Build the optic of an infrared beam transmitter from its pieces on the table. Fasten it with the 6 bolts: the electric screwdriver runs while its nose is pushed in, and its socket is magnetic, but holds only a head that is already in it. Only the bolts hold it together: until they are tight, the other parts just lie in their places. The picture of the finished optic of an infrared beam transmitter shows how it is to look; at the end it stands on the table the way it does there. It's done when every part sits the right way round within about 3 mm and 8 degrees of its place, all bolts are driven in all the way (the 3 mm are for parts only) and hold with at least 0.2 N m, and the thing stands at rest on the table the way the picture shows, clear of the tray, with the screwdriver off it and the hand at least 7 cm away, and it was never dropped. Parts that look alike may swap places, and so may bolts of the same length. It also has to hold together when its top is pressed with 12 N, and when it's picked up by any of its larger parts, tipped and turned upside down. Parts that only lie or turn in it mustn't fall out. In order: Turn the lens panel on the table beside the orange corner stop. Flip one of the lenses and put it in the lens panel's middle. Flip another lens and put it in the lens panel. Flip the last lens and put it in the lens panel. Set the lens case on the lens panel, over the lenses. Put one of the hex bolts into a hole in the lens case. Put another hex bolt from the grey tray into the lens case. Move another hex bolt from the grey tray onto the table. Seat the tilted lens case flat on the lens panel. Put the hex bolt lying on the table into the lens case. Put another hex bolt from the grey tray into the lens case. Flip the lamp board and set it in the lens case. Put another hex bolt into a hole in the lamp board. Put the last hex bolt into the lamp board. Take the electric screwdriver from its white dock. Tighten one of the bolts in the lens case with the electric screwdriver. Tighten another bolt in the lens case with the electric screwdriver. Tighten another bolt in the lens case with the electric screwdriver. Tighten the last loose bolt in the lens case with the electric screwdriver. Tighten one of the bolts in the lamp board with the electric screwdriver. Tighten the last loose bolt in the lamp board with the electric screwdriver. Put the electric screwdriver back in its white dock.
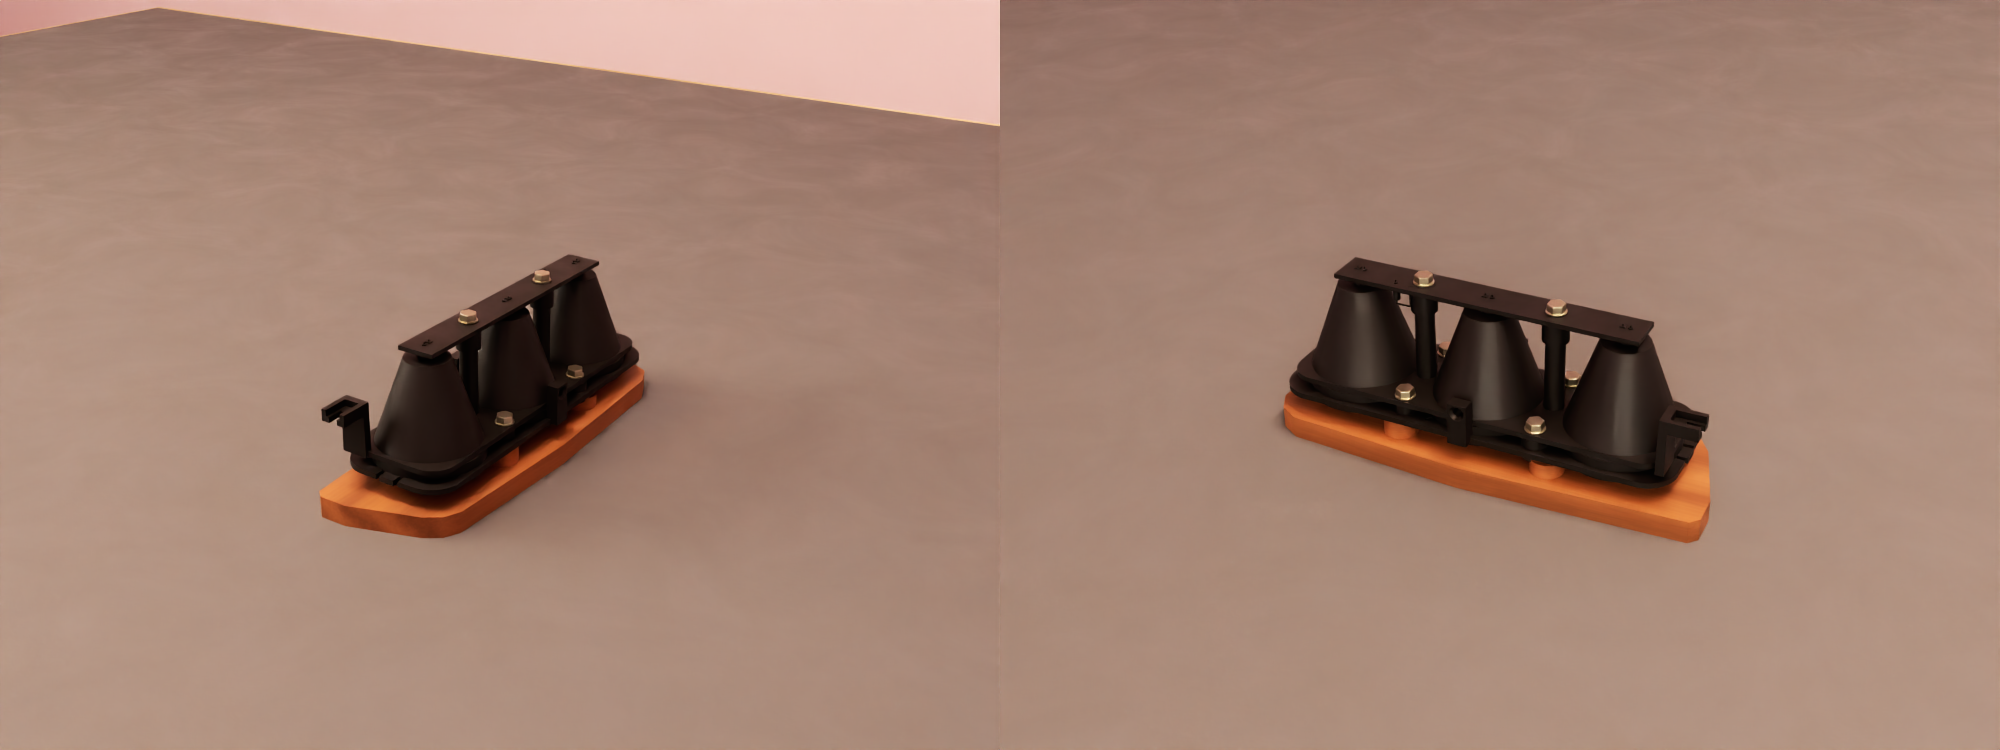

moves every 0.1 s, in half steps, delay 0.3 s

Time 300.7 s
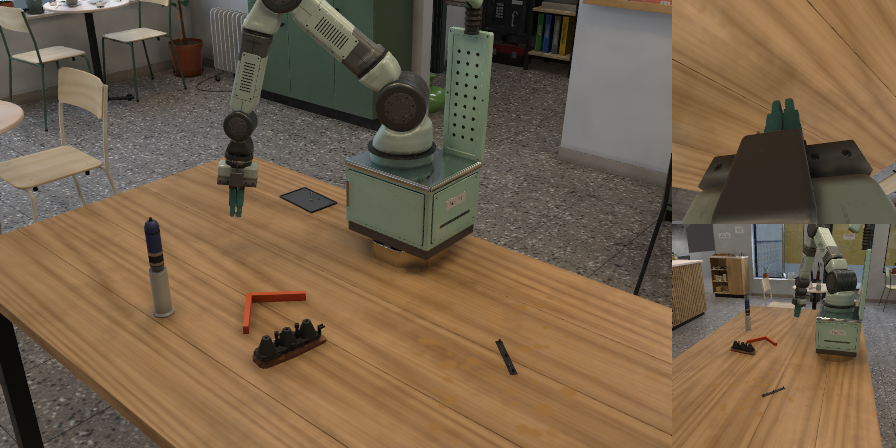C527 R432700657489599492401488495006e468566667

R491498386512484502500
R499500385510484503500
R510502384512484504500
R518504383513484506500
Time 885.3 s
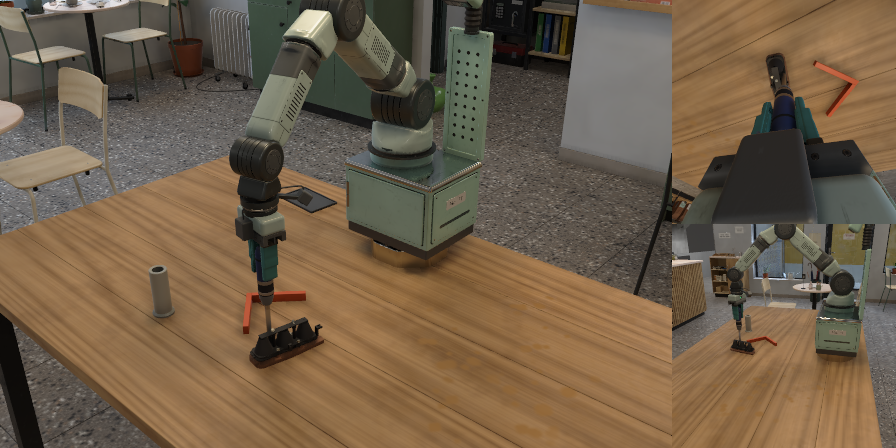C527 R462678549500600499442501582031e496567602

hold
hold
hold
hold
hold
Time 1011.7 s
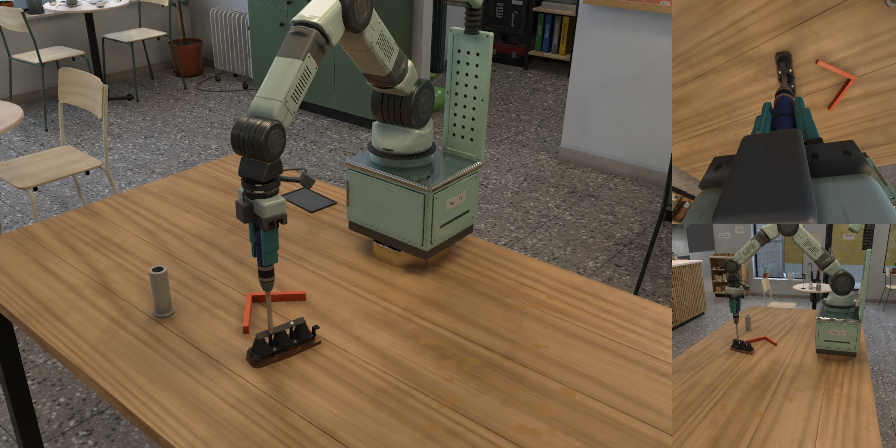C527 R463667545499600498443501582031e500563604

hold
hold
hold
hold
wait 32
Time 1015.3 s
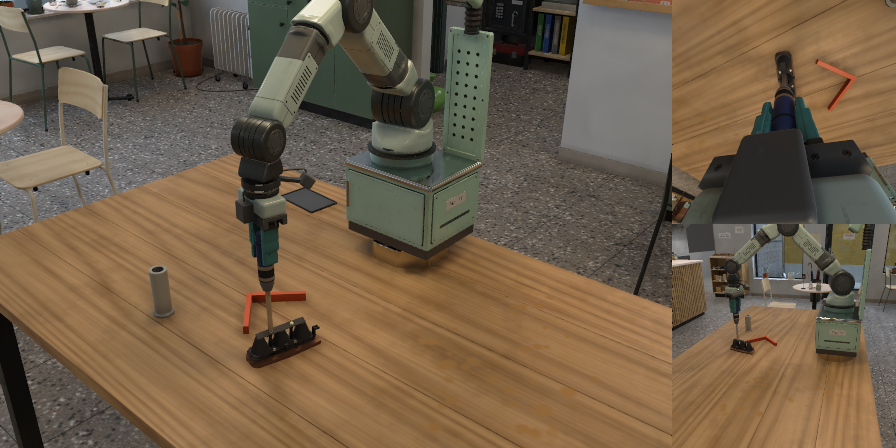C527 R463667545499600498443501582031e500563604

hold
hold
hold
hold
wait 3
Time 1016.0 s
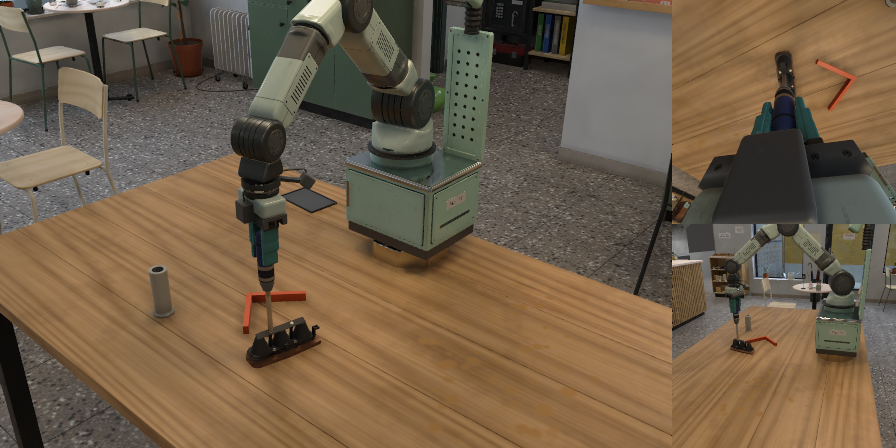C527 R463667545499600498443501582031e500563604

hold
hold
hold
hold
hold
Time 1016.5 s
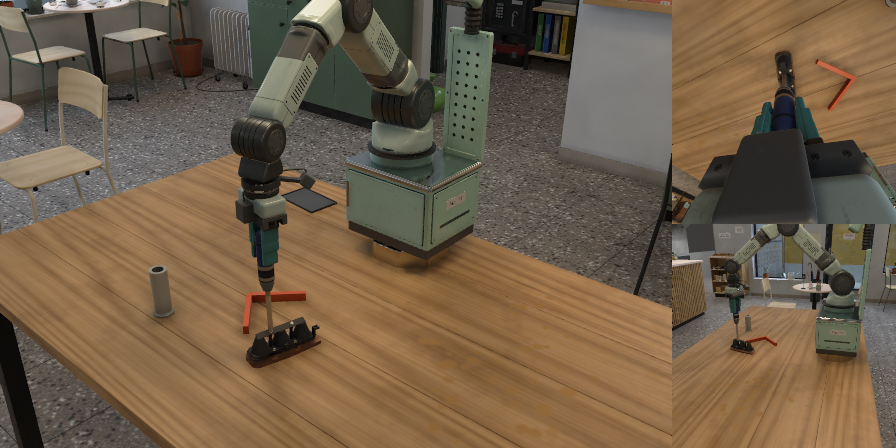C527 R463667545499600498443501582031e500563604

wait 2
R500500500
R500496500
R500490500
R500482500
R500472500
R498468500
R498466500500502500500
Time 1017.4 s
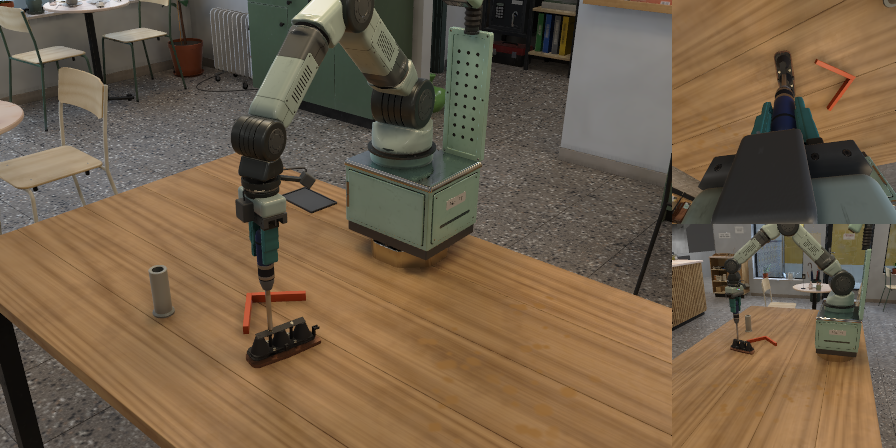C527 R463667545499600499443500582031e500563604

R498468502
R500474500
R500484500
hold
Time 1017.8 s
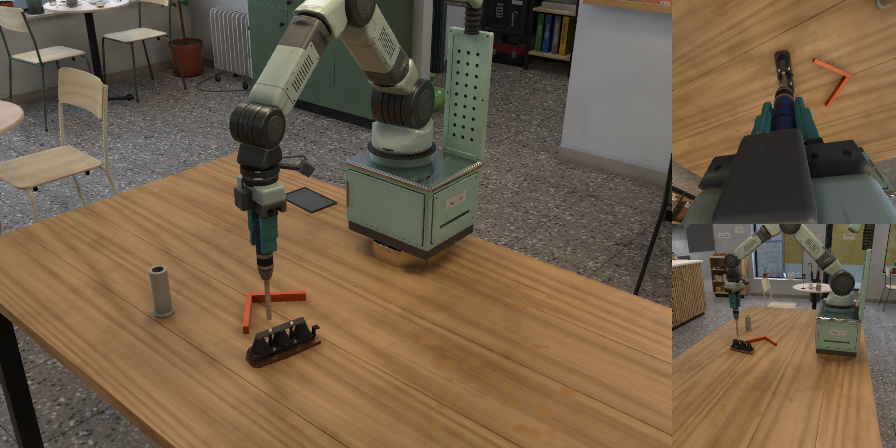C527 R463660545499600499444500583031e501561605

hold
hold
hold
hold
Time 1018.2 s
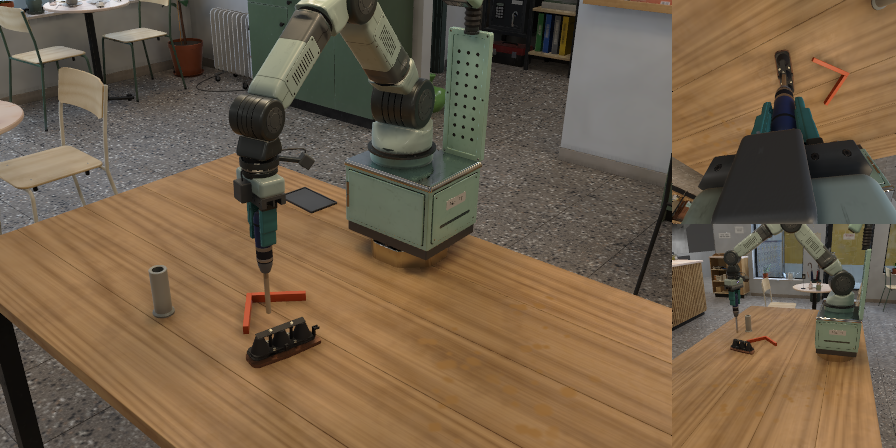C527 R463658545499600499444500583031e502560607

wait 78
R500502500
R502512498
R504524497
R505534495
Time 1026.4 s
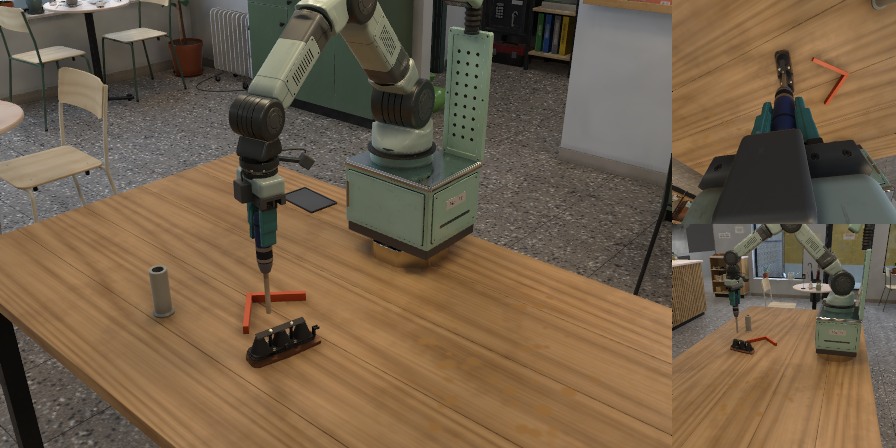C527 R463658545499600499444500583031e502560607

R504536497
R502526498
R500516500
R498508500
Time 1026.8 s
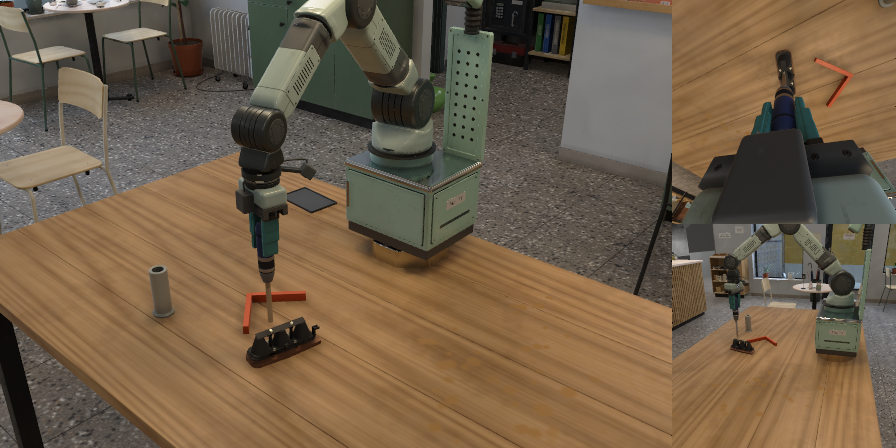C527 R464664545499600499444500583031e501561605

hold
R498500502
R498500502
R497500504
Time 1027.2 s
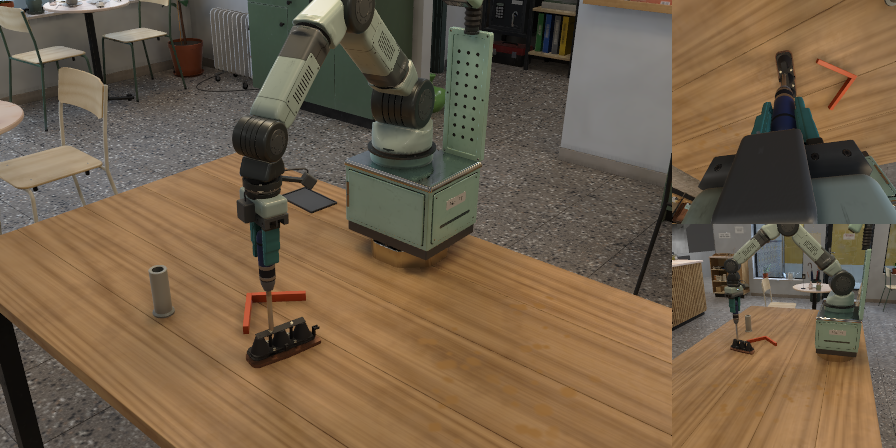C527 R464667545499600499444500583031e501563603

hold
R496498501
R496498501
R496500501
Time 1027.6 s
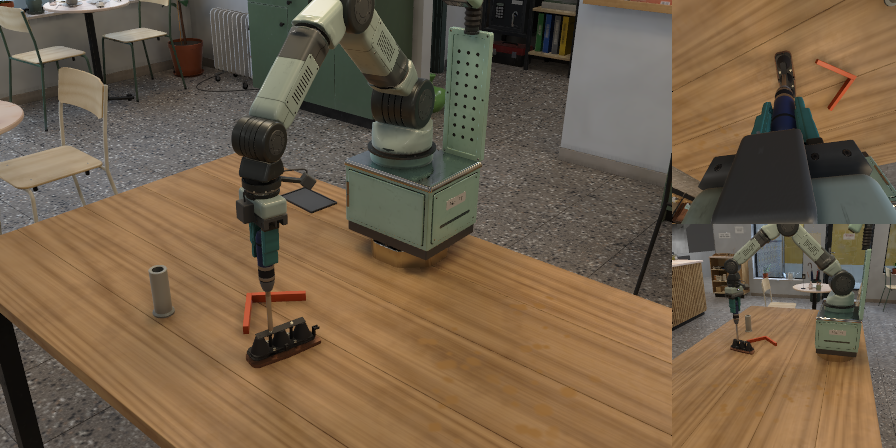C527 R463667545499600499444500583031e500563603

R498500502
hold
hold
R500500500
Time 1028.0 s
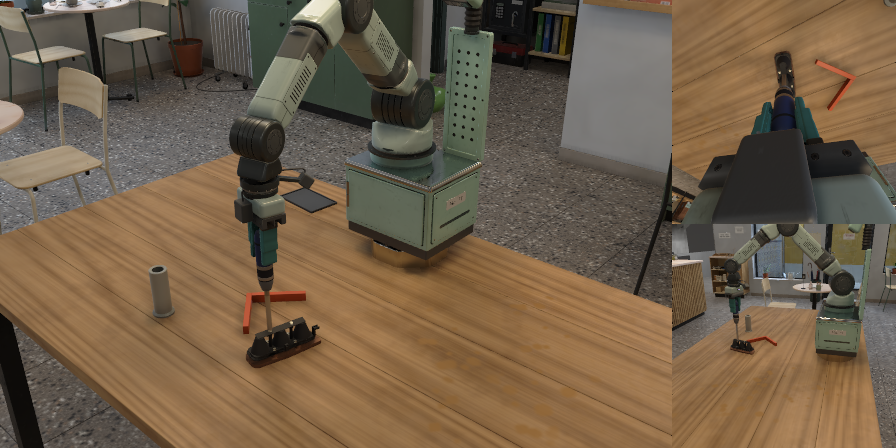C527 R463667545499600498444501583031e500563604

R502500498
hold
R500500500
R498502502
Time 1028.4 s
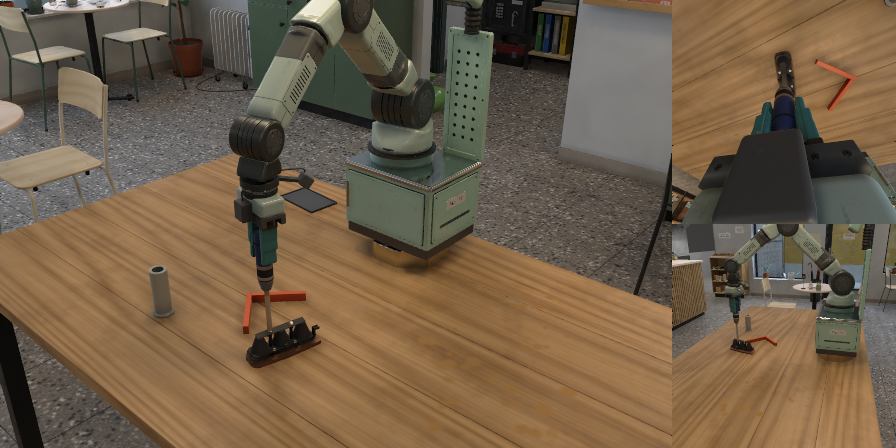C527 R463667545499600498444501583031e500563604

hold
hold
hold
hold
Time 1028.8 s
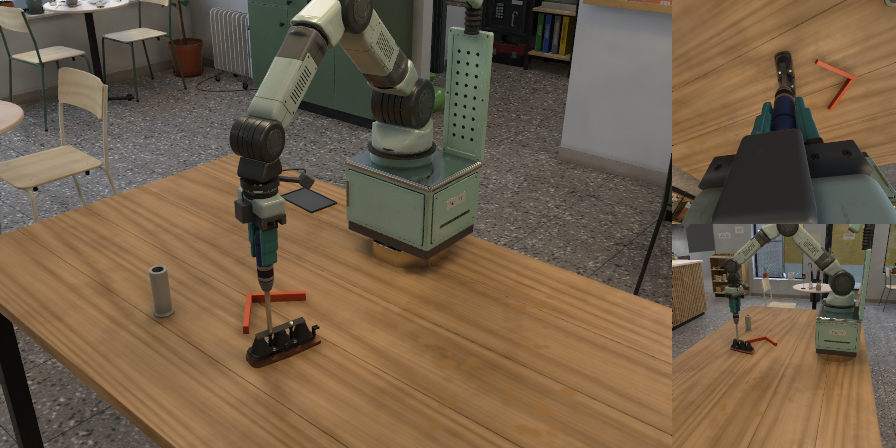C527 R463667545499600498444501583031e500563603

hold
hold
hold
hold
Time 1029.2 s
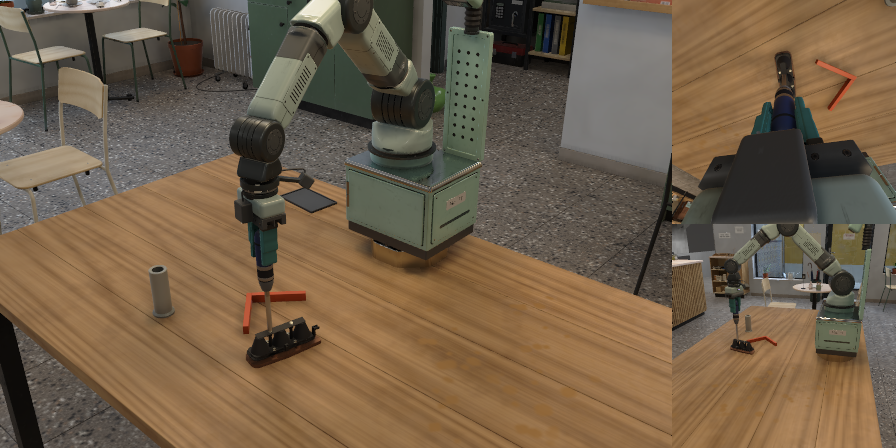C527 R463667545499600498444501583031e500563604

hold
hold
hold
hold
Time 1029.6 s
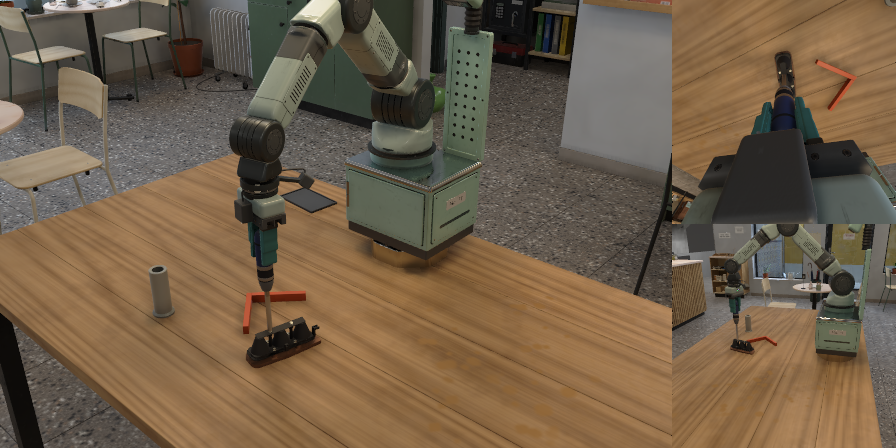C527 R463667545499600498444501583031e500563604

hold
hold
hold
hold
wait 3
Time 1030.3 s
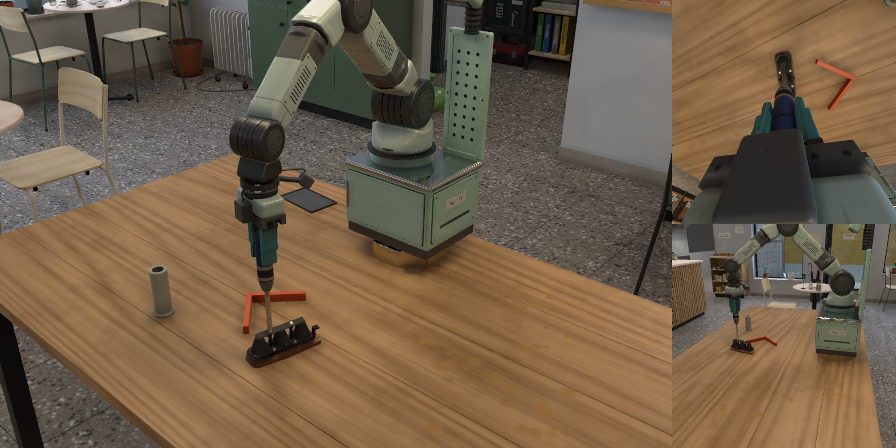C527 R463667545499600498444501583031e500563604

hold
hold
hold
hold
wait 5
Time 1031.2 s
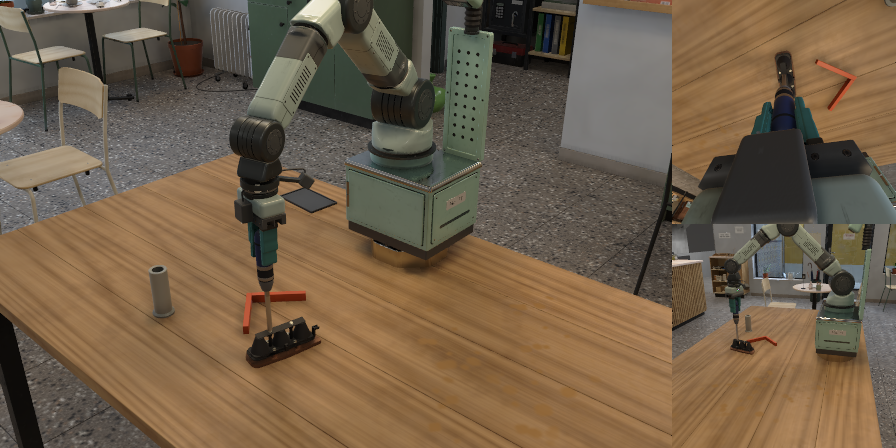C527 R463667545499600498444501583031e500563604

hold
hold
hold
hold
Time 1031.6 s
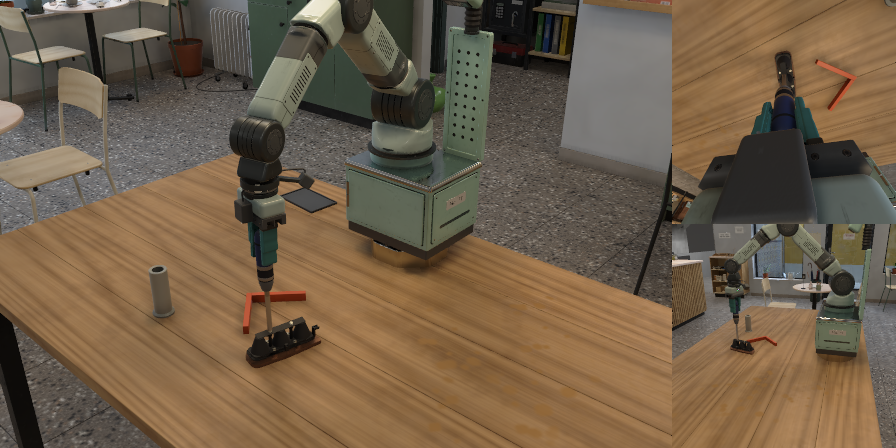C527 R463667545499600498444501583031e500563604

hold
hold
hold
hold
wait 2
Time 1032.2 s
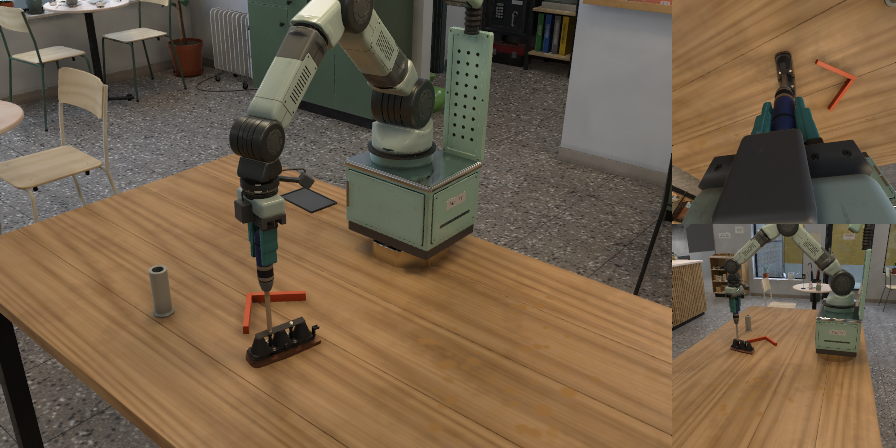C527 R463667545499600498444501583031e500563604

hold
hold
hold
hold
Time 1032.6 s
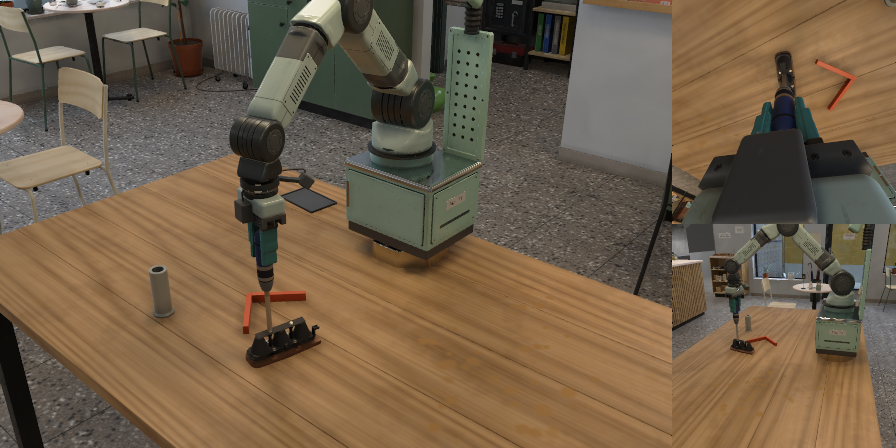C527 R463667545499600498444501583031e500563604

hold
hold
hold
hold
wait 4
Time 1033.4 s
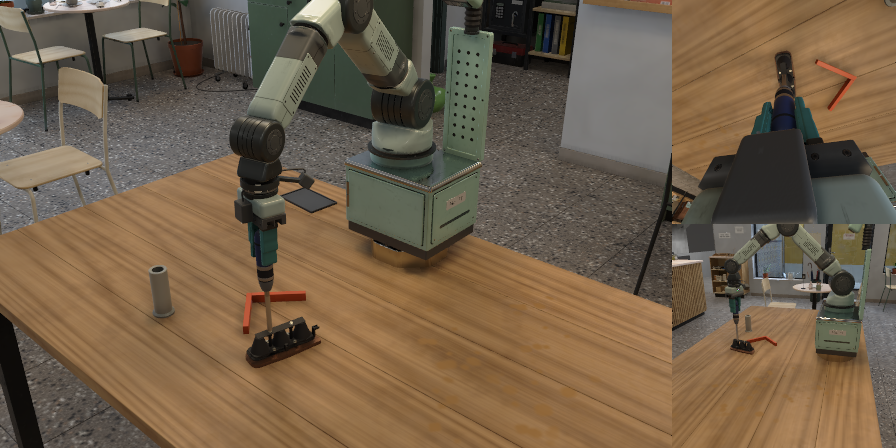C527 R463667545499600498444501583031e500563604

hold
hold
hold
hold
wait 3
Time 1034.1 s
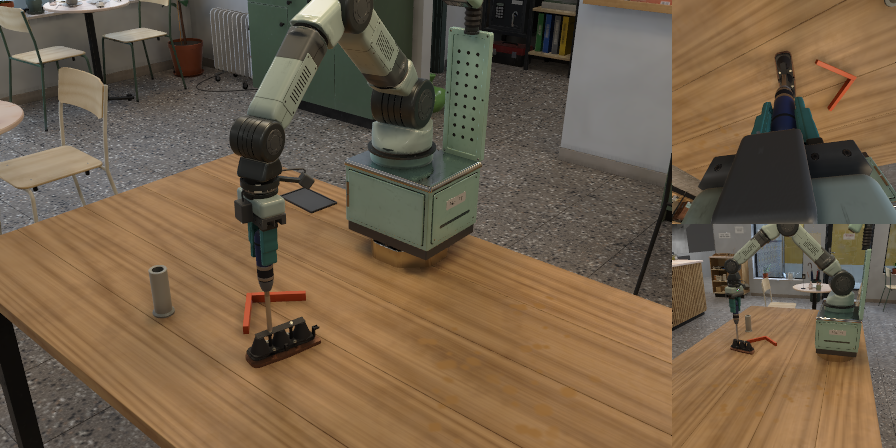C527 R463667545499600498444501583031e500563604

hold
hold
hold
hold
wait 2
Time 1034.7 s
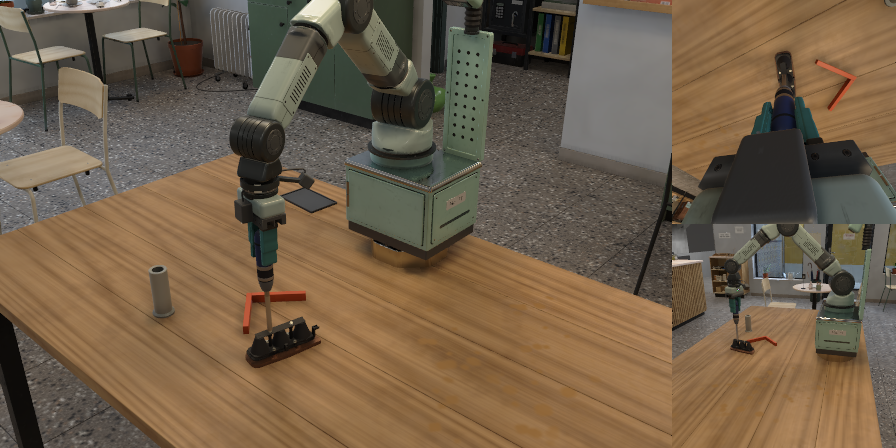C527 R463667545499600498444501583031e500563604

hold
hold
R500500502
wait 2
R498498502
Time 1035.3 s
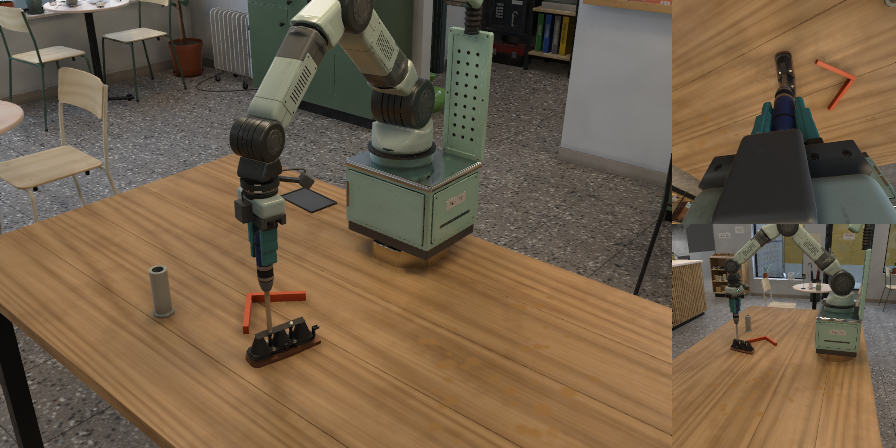C527 R463667545499600498444501583031e500563604

hold
R500500500
hold
hold
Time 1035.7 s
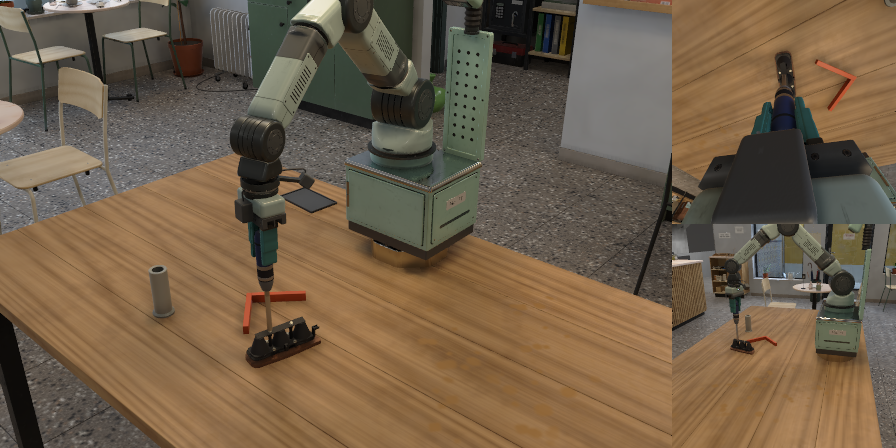C527 R463667545499600498444501583031e500563604

R500502500
hold
hold
hold
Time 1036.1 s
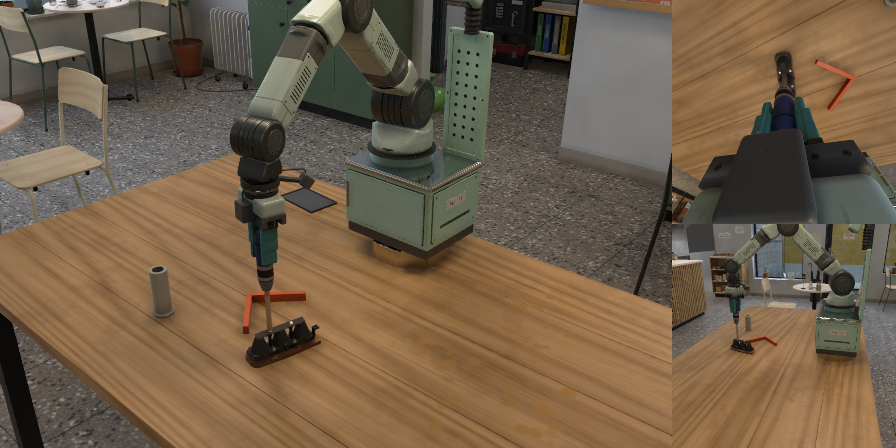C527 R463667545499600498444501583031e500563604

hold
hold
hold
hold
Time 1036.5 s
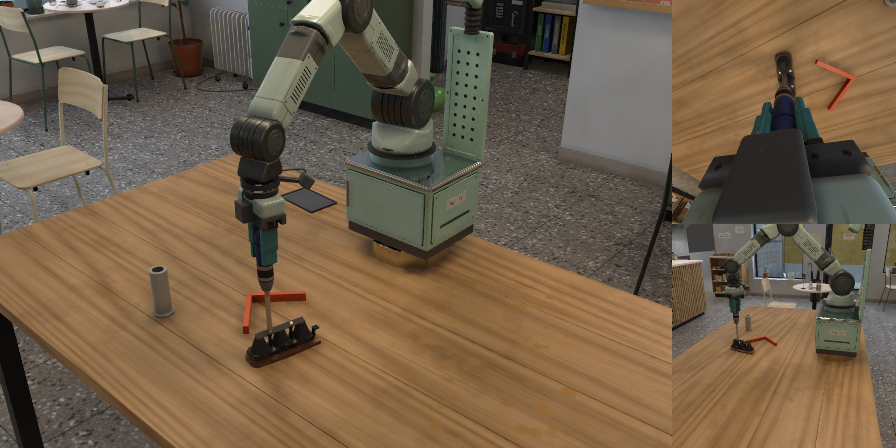C527 R463667545499600498444501583031e500563604

hold
hold
hold
hold
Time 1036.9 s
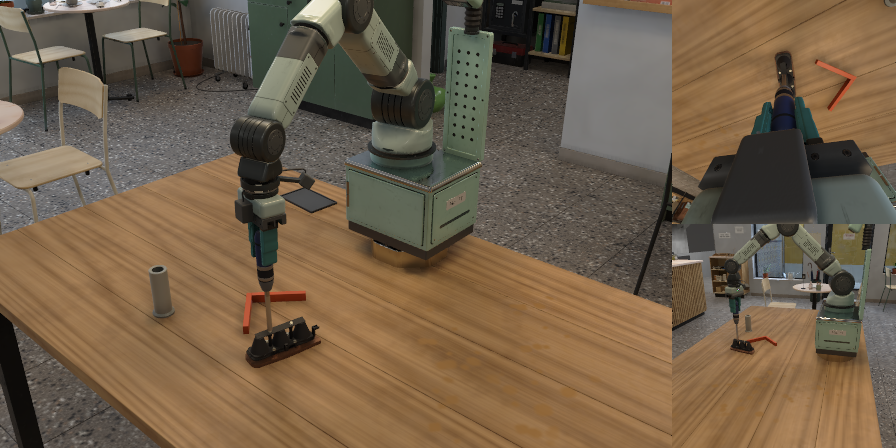C527 R463667545499600498444501583031e500563604

hold
hold
hold
hold
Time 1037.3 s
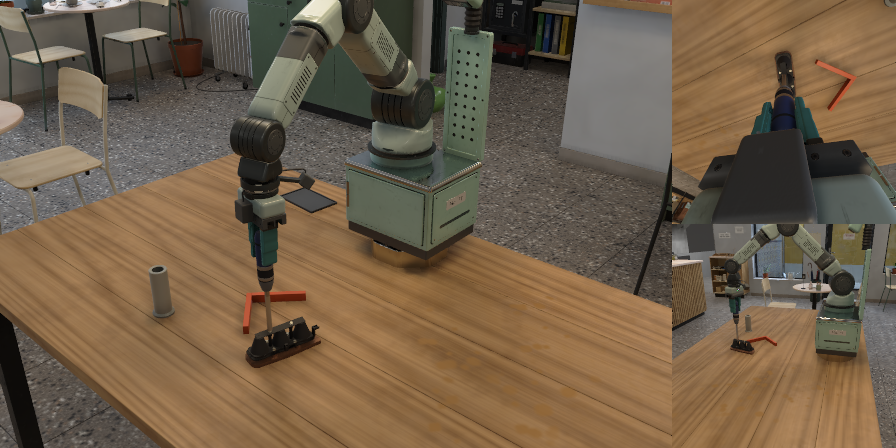C527 R463667545499600498444501583031e500563604

hold
hold
hold
hold
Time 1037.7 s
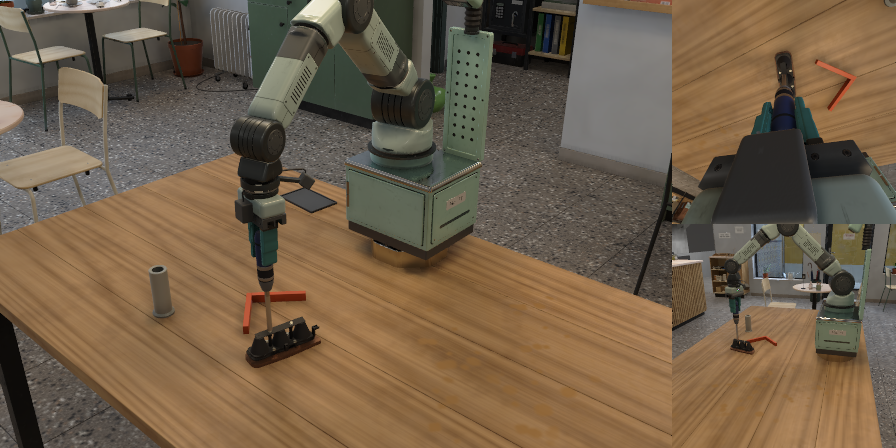C527 R463667545499600498444501583031e500563604

hold
hold
hold
hold
hold
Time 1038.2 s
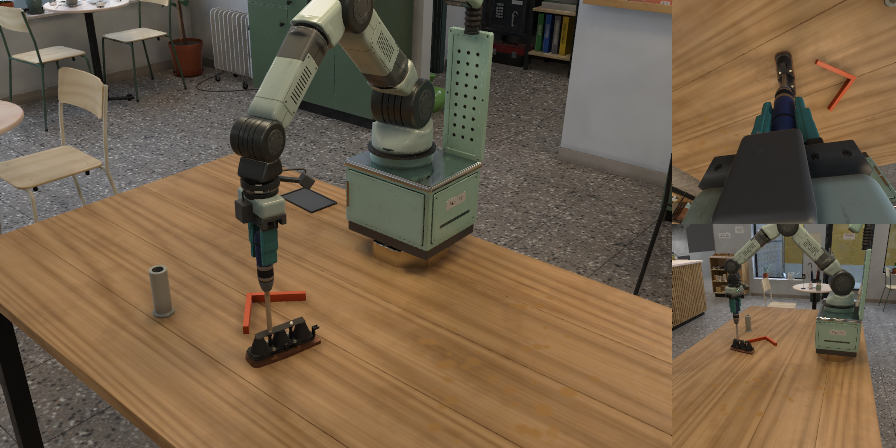C527 R463667545499600498444501583031e500563604

hold
hold
hold
hold
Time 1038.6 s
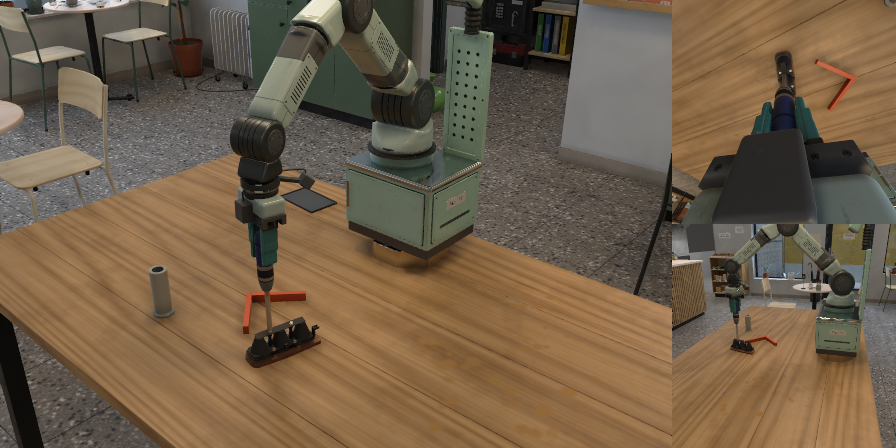C527 R463667545499600498444501583031e500563604

hold
hold
hold
hold
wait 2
